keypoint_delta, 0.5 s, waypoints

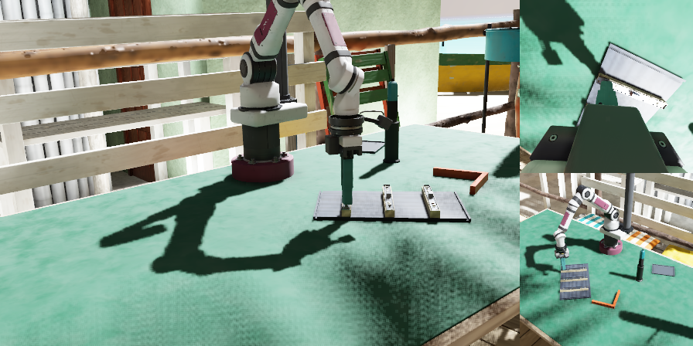R 163 354 1071, 0 100 0, -14 0 99, 0. Camera 396, -1 26 96, 100 5 0

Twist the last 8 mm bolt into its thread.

R500501501482500506517500493
